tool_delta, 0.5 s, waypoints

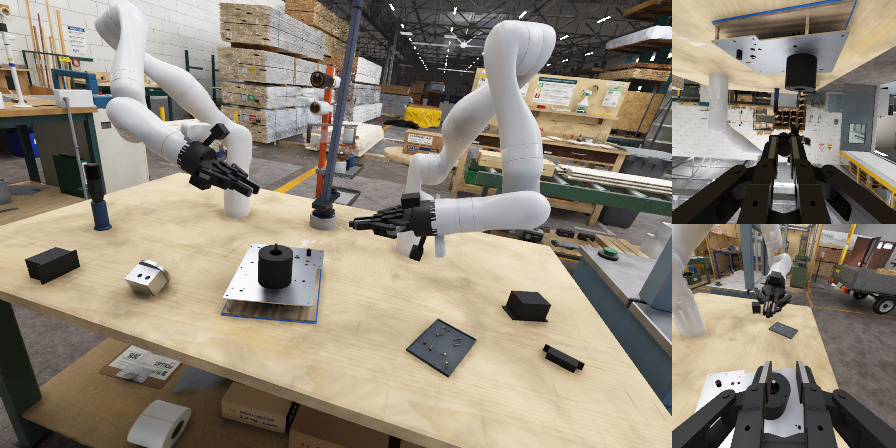R -175 230 703, 91 33 -26, -23 -11 -97, 28. L 98 276 675, -92 29 27, -26 6 -96, 13. Camera 501, 4 39 92, 99 -10 0

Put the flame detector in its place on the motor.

R496511529500528531500 L449550574502474482488
